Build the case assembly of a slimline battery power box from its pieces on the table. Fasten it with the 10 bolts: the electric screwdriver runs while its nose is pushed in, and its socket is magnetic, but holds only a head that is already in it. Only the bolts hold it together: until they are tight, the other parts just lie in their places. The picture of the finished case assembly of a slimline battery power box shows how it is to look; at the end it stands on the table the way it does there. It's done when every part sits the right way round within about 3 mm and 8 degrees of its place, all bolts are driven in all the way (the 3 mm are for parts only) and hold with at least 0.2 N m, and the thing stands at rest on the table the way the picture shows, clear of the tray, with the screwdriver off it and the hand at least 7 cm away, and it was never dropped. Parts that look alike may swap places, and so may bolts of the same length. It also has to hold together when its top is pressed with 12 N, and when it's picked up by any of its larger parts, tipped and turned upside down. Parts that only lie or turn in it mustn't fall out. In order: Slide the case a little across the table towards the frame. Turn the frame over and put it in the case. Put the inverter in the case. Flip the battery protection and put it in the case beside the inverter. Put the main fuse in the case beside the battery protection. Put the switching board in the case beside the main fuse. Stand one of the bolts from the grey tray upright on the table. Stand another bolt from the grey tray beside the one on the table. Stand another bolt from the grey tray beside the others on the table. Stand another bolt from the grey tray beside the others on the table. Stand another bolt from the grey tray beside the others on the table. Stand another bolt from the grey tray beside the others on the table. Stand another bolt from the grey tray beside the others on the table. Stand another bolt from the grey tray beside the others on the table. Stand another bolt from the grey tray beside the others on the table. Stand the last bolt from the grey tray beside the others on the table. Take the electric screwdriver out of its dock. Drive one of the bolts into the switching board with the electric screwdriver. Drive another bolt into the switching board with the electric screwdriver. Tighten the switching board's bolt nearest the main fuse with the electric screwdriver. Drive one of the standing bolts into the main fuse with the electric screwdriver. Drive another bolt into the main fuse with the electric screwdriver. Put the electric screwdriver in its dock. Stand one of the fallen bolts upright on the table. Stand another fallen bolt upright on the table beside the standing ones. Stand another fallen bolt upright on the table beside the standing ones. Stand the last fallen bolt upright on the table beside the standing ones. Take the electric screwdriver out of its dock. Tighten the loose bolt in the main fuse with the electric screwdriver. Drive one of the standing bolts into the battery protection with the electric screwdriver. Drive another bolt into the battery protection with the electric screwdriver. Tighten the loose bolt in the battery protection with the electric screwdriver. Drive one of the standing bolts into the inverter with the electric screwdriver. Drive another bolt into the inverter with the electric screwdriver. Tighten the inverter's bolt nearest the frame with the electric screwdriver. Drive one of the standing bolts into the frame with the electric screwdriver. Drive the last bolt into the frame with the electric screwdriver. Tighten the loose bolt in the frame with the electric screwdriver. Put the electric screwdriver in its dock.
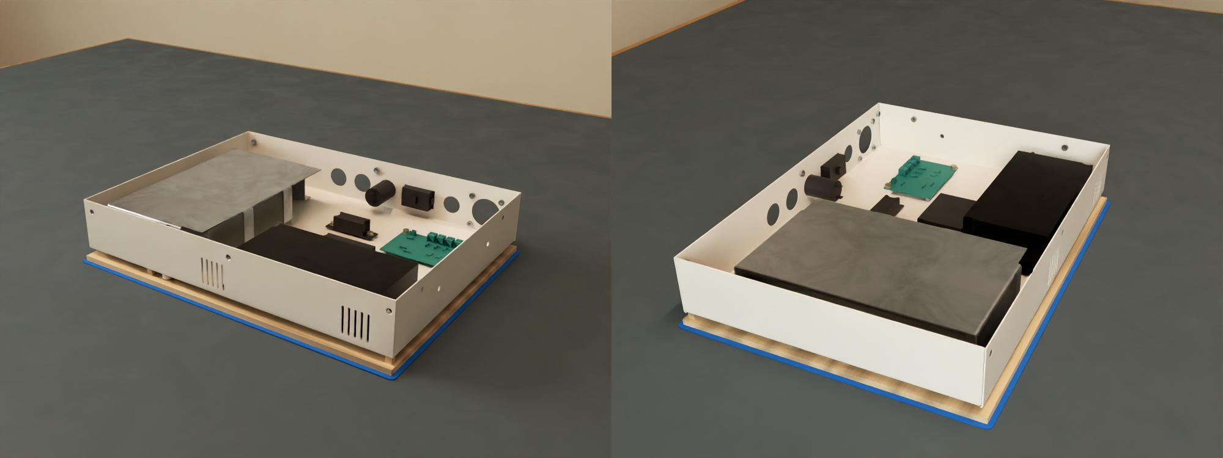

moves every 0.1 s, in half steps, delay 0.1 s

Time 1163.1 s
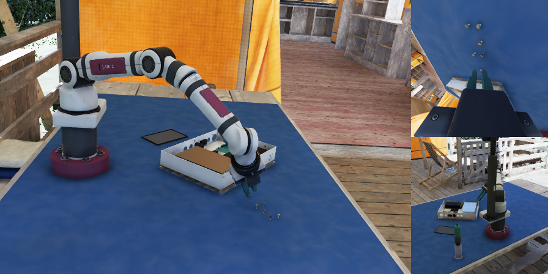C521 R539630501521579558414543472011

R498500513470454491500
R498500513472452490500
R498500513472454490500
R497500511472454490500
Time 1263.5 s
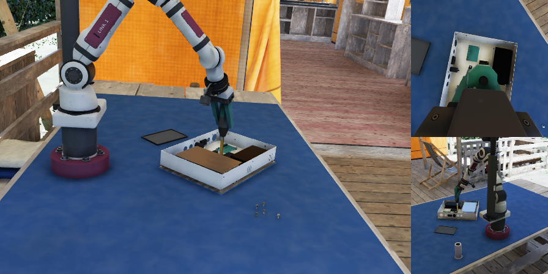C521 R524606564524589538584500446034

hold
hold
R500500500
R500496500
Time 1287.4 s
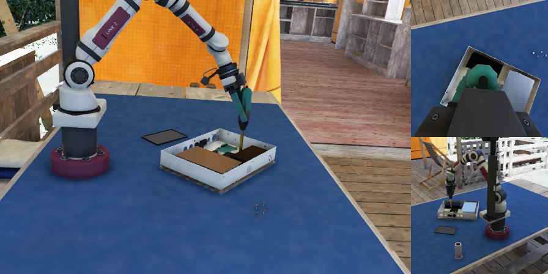C521 R540602568544588486470500405034

hold
hold
hold
hold
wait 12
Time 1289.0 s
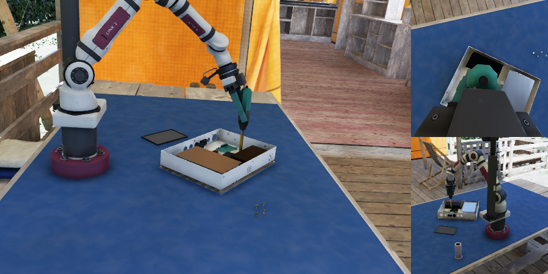C521 R540602568544588486470500405034

hold
hold
hold
hold
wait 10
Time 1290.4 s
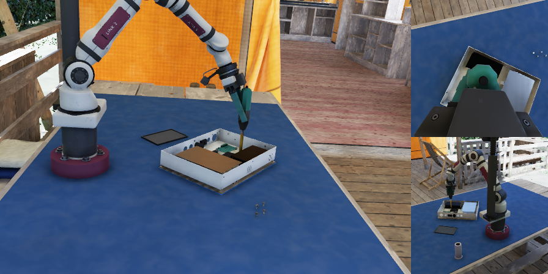C521 R540602568544588486470500405034

hold
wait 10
R498496501
R495490503
R489484506
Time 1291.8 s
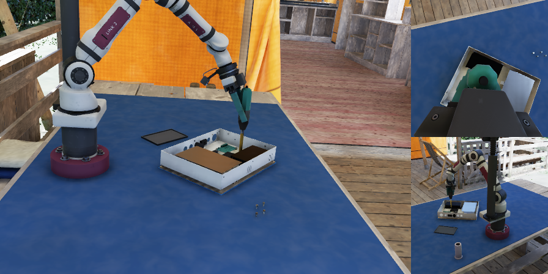C521 R540602568544588486470500405034

R481488507
R476494510
R474500511
R474500511
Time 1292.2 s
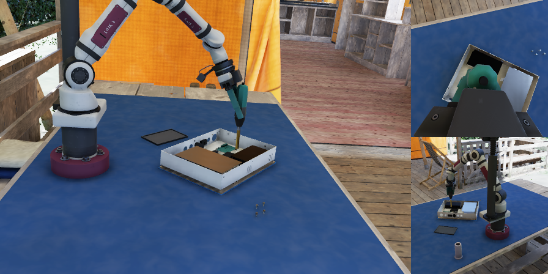C521 R537600570545588486470500405034

R474498511
R475498513
R479504511
R482510509
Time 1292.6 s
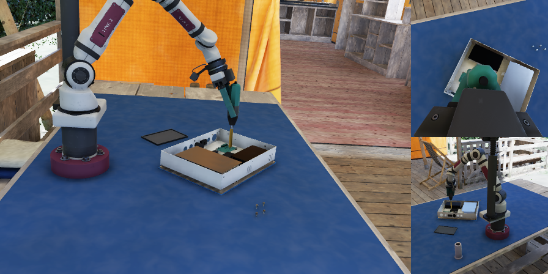C521 R531600573545588486470500405034

R491516505
R499520498
R504512498
R505502497
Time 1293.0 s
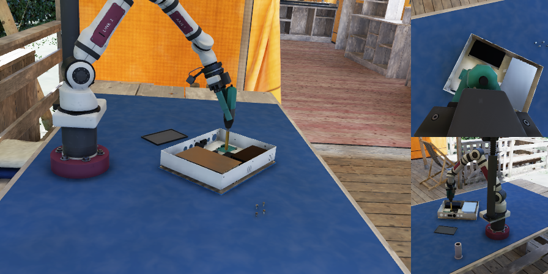C521 R529603574545588486470500405034

R505498497
R505498497
R505498497
hold
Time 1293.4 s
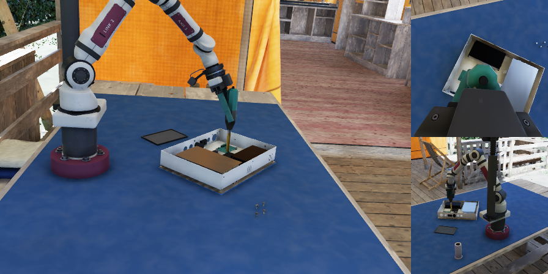C521 R530604573544588486470500405034

R502496499
hold
hold
hold
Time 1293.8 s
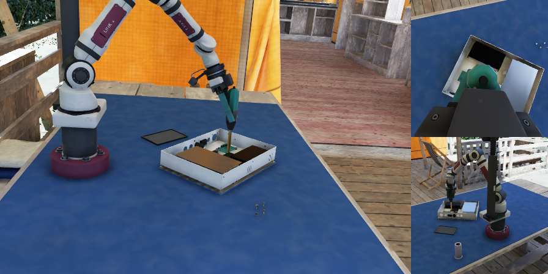C521 R531604573544588486470500405034

hold
R498496501
R496488502
R499480503
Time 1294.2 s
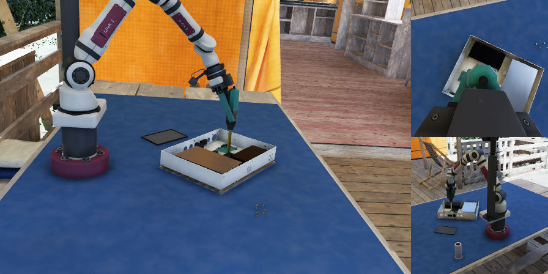C521 R531604573545588486470500405034

R504480500
R513484495
R520490492
R523494488
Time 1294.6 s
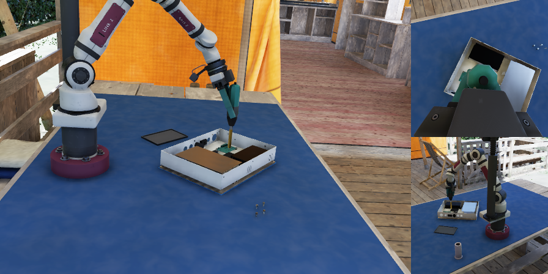C521 R532600573544589486470500405034

R523498488
R523498488
R523500488
R520502492
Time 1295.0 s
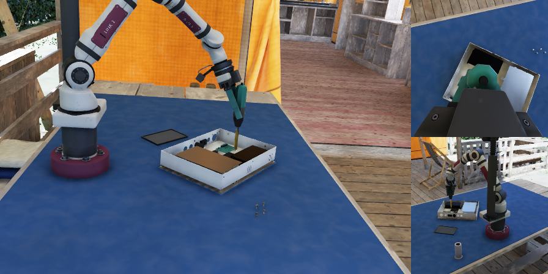C521 R538600570544589486470500405034

R510508497
R502508499
R500506500
R500500500
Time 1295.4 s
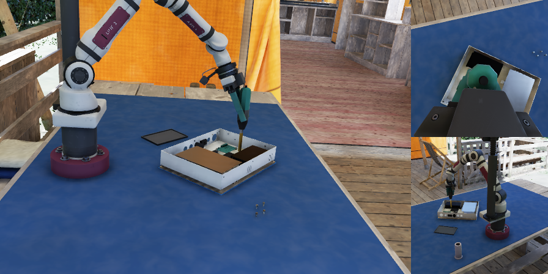C521 R540602569544588486470500405034

hold
hold
hold
hold
hold
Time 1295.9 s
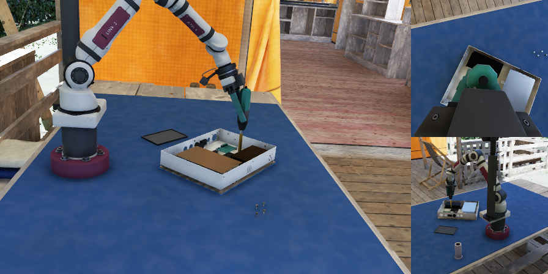C521 R540602569544588486470500405034

hold
hold
hold
hold
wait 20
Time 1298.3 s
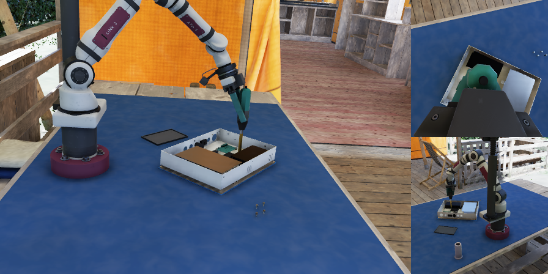C521 R540602569544588486470500405034

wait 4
R500500500
R500504500
R497508499
R497508499
R500504500
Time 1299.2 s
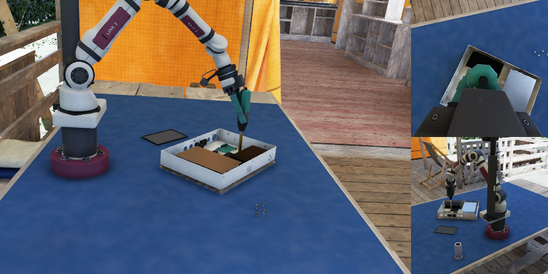C521 R540604569544588486470500405034

R500500500
R500500500
R500500500
R500502500
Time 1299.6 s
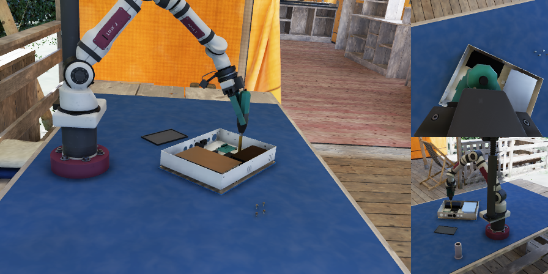C521 R540604569544588486470500405034

hold
hold
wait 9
R499500498
R499502498
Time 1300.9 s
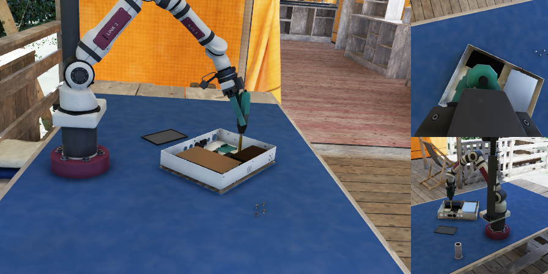C521 R540605569544588486470500405034

R500502500
R500502500
hold
hold
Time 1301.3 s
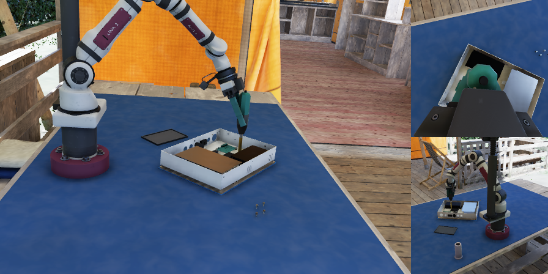C521 R540605569545588486470500405034

hold
hold
hold
hold
hold
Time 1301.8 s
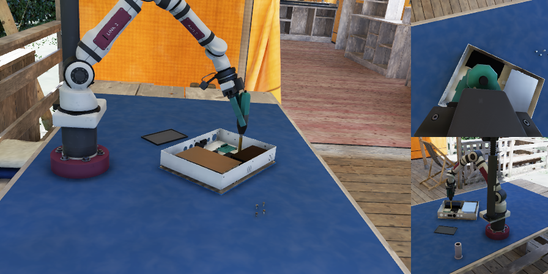C521 R540605569545588486470500405034

hold
hold
R500500500
R500498500
R497498499
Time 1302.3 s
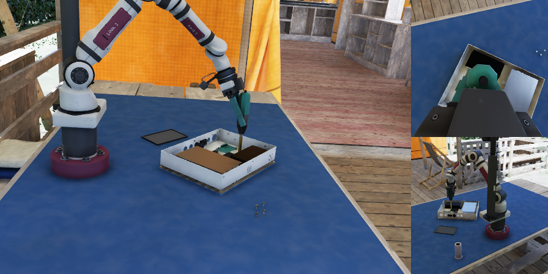C521 R540605569545588486470500405034

R497500499
R499500498
R502500499
hold
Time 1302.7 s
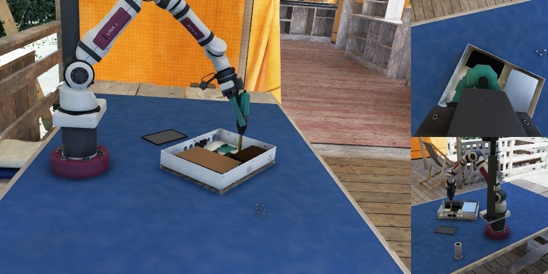C521 R540605568545588486470500405034

R502500499
R501500502
hold
hold
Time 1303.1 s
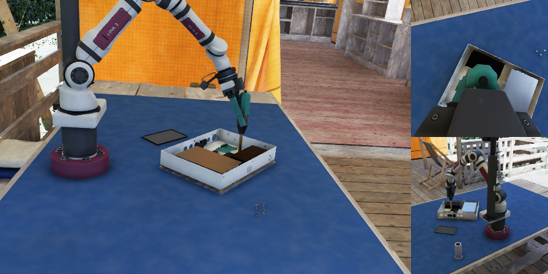C521 R540605569544588486470500405034

R498500501
hold
R499500498
R499502498
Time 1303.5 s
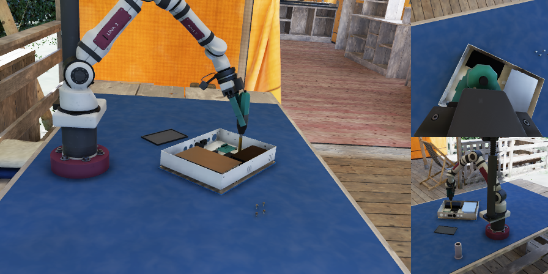C521 R540605569545588486470500405034

R500502500
hold
hold
hold
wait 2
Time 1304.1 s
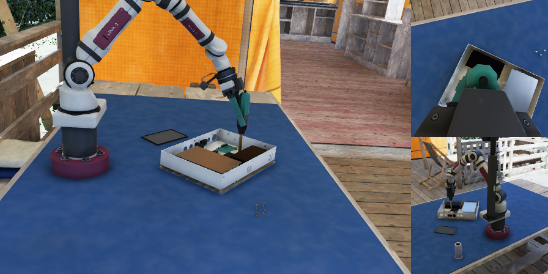C521 R540605569545588486470500405034

hold
hold
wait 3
R502502499
R502504499
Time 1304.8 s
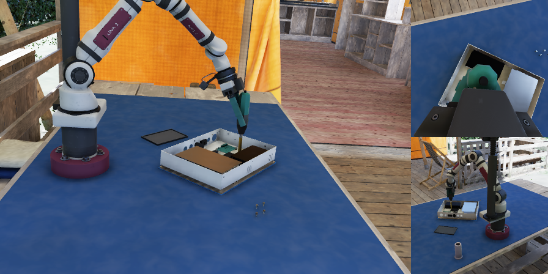C521 R540605569544588486470500405034

R502506499
R502506499
hold
hold
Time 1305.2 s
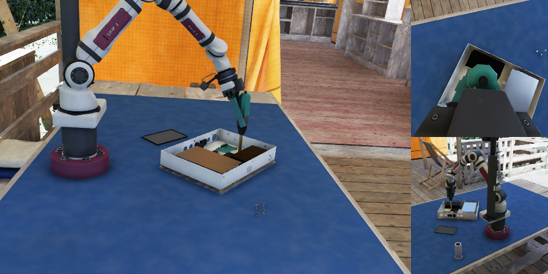C521 R540606569544589486470500405034

R500504500
hold
hold
hold
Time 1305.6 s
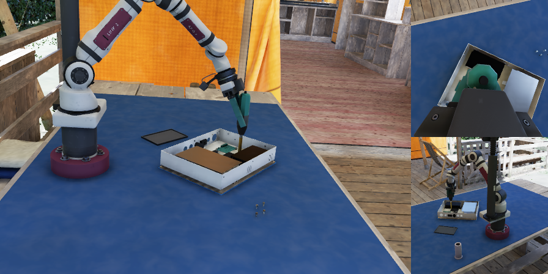C521 R540606569545588486470500405034

hold
hold
hold
hold
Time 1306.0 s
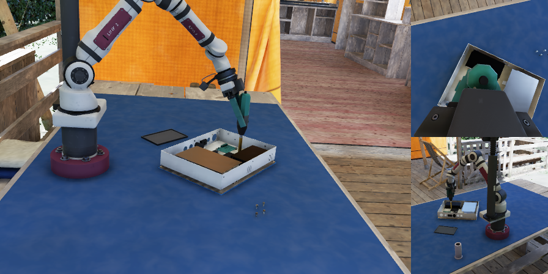C521 R540606569545588486470500405034

hold
hold
R500500500
R500496500
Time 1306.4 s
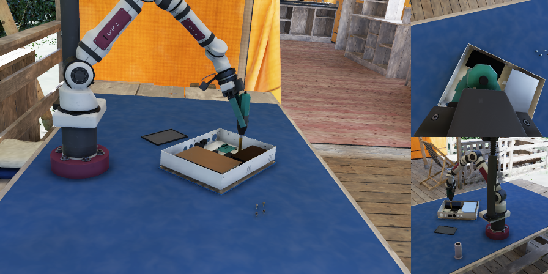C521 R540606569545588486470500405034

hold
hold
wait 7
R500502500
R500506500
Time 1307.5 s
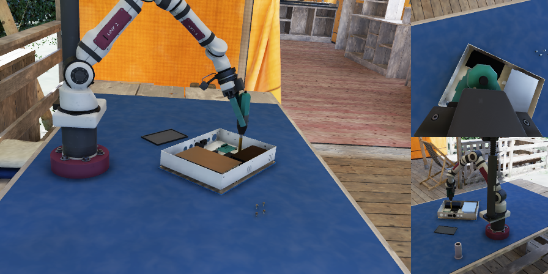C521 R540606569544588486470500405034

hold
R500506500
hold
hold
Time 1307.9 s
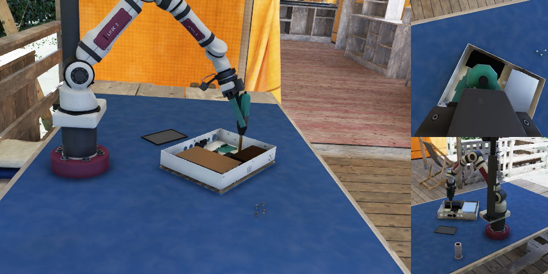C521 R540606569545588486470500405034

hold
hold
hold
hold
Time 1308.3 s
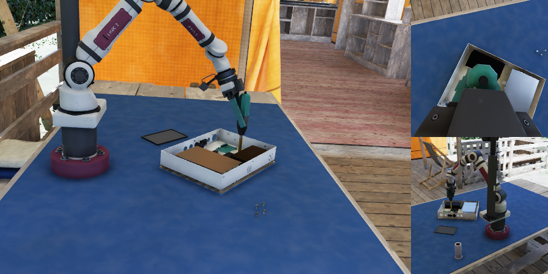C521 R540606569545588486470500405034

hold
hold
hold
R500504500
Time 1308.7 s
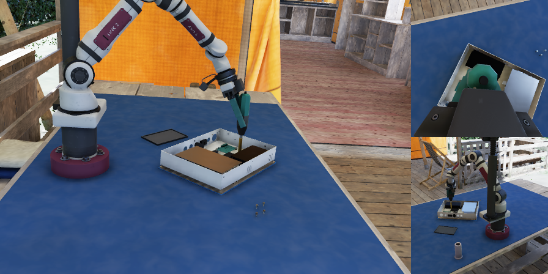C521 R540606569545588486470500405034

hold
hold
hold
R499504498
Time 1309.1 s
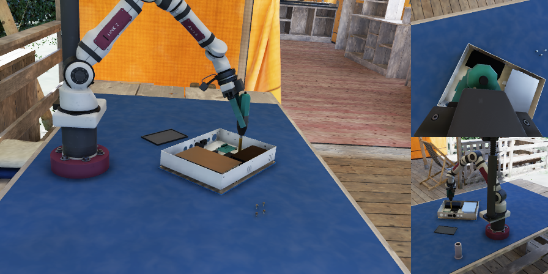C521 R540606569545588486470500405034

hold
hold
R500504500
hold
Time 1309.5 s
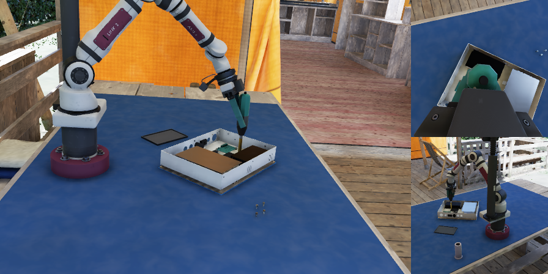C521 R540607569545588486470500405034

hold
hold
hold
hold
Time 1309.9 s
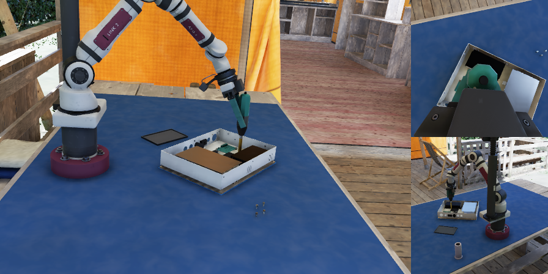C521 R540607569545588486471500404034

hold
hold
hold
hold
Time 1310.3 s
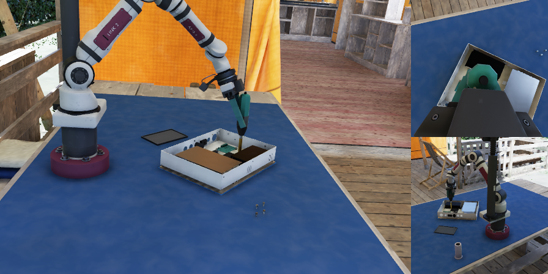C521 R540607569545588486470500405034

R499506498
hold
hold
R500504500
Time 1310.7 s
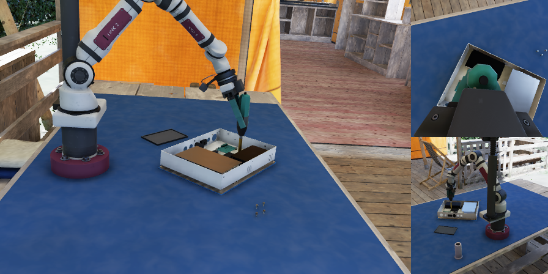C521 R540607569545588486470500405034

hold
hold
hold
hold
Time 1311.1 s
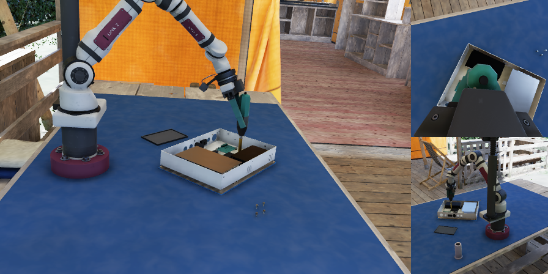C521 R540607569545588486470500405034

hold
hold
hold
hold
